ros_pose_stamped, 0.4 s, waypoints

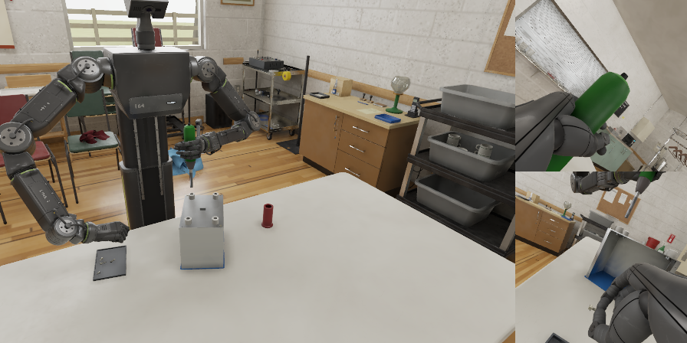R 346 -220 70, -26 42 -87, 19 90 38, 0, tips 15 34 89, 16 45 91, 6 38 53, -9 36 47, -18 35 42. L 363 -19 376, 7 -99 11, -97 -10 -23, 0, tips 14 -45 102, 17 -65 105, 4 -38 104, -10 -50 102, -23 -51 91. Base. Camera 1340 -369 791, -74 51 -44, 54 84 5
right_pose: {position: {x: 0.3458, y: -0.2202, z: 0.0697}, orientation: {x: -0.066, y: -0.964, z: -0.208, w: 0.150}}
right_gripper: {position: 0.0000}
right_thumb: {thumb_x: 0.0150, thumb_y: 0.0339, thumb_z: 0.0894}
right_index: {index_x: 0.0158, index_y: 0.0446, index_z: 0.0908}
right_middle: {middle_x: 0.0055, middle_y: 0.0378, middle_z: 0.0529}
right_ring: {ring_x: -0.0089, ring_y: 0.0358, ring_z: 0.0469}
right_little: {little_x: -0.0182, little_y: 0.0350, little_z: 0.0424}
left_pose: {position: {x: 0.3633, y: -0.0190, z: 0.3760}, orientation: {x: 0.434, y: -0.508, z: 0.600, w: 0.441}}
left_gripper: {position: 0.0000}
left_thumb: {thumb_x: 0.0136, thumb_y: -0.0451, thumb_z: 0.1018}
left_index: {index_x: 0.0172, index_y: -0.0649, index_z: 0.1048}
left_middle: {middle_x: 0.0036, middle_y: -0.0379, middle_z: 0.1037}
left_ring: {ring_x: -0.0103, ring_y: -0.0497, ring_z: 0.1024}
left_little: {little_x: -0.0235, little_y: -0.0510, little_z: 0.0914}
base: {forward: 0.0000, left: 0.0000, turn_left: 0.000}

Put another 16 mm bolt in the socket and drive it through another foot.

right_pose: {position: {x: 0.3518, y: -0.2148, z: 0.0824}, orientation: {x: -0.220, y: -0.912, z: -0.270, w: 0.216}}
right_thumb: {thumb_x: 0.0161, thumb_y: 0.0386, thumb_z: 0.0875}
right_index: {index_x: 0.0169, index_y: 0.0408, index_z: 0.0883}
right_ring: {ring_x: -0.0086, ring_y: 0.0357, ring_z: 0.0470}
right_little: {little_x: -0.0176, little_y: 0.0342, little_z: 0.0431}
left_pose: {position: {x: 0.3633, y: -0.0184, z: 0.3759}, orientation: {x: 0.435, y: -0.510, z: 0.599, w: 0.439}}
left_thumb: {thumb_x: 0.0127, thumb_y: -0.0707, thumb_z: 0.0870}
left_index: {index_x: 0.0174, index_y: -0.0573, index_z: 0.1046}
left_middle: {middle_x: 0.0047, middle_y: -0.0261, middle_z: 0.0978}
left_ring: {ring_x: -0.0103, ring_y: -0.0496, ring_z: 0.1024}
left_little: {little_x: -0.0231, little_y: -0.0503, little_z: 0.0910}
base: {forward: 0.0000, left: -0.0001, turn_left: 0.000}
